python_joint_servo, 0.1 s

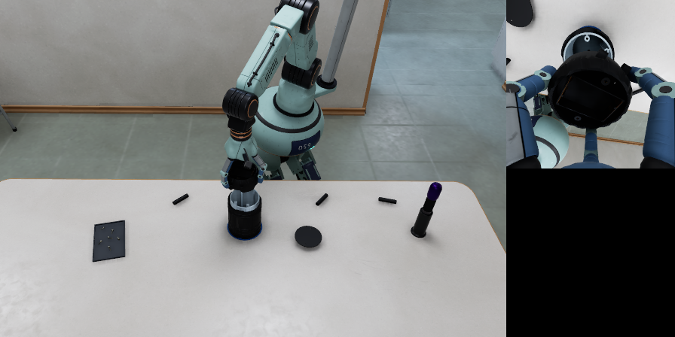R joints 59 24 90 10 61 75, 264 -447 206, 0 0 -100, -75 -66 0, 98, tips 0 -58 147, 48 29 147, -49 29 147. Torso joints 205. Base. Camera 1106 -959 1109, -62 41 -66, 54 84 1
arm.servo_j([1.036, 0.424, 1.565, 0.178, 1.064, 1.308])
arm.gripper.move(0.098)
arm.move_thumb(0.000, -0.058, 0.147)
arm.move_index(0.048, 0.029, 0.147)
arm.move_middle(-0.049, 0.029, 0.147)
torso.move(0.205)
base.move(0.000, 0.000, 0.000)

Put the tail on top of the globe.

arm.servo_j([1.032, 0.429, 1.575, 0.180, 1.050, 1.308])
arm.gripper.move(0.083)
arm.move_thumb(0.000, -0.042, 0.146)
arm.move_index(0.025, 0.018, 0.145)
arm.move_middle(-0.027, 0.017, 0.145)
